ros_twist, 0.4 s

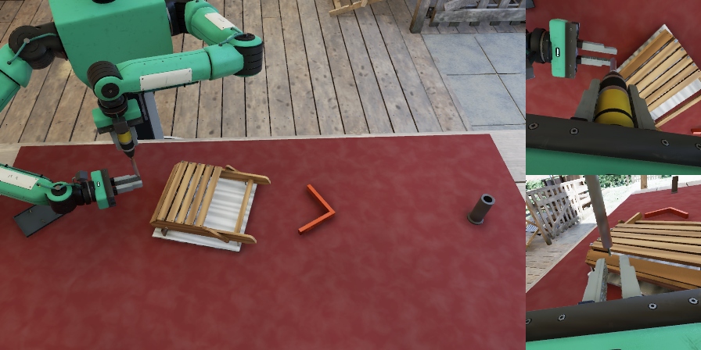R 508 -89 116, 3 99 -11, 100 -3 -1, 16. L 507 -83 277, 0 0 -100, 3 100 0, 34. Base. Camera 1401 -94 1136, -58 27 -77, 41 91 1

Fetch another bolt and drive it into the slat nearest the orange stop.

right_twist: {linear: {x: 0.000, y: 0.000, z: 0.000}, angular: {x: 0.00, y: 0.00, z: 0.00}}
right_gripper: {position: 0.016}
left_twist: {linear: {x: 0.002, y: 0.010, z: 0.002}, angular: {x: 0.00, y: 0.00, z: 0.00}}
left_gripper: {position: 0.000}
cmd_vel: {linear: {x: 0.000, y: 0.000}, angular: {z: 0.000}}
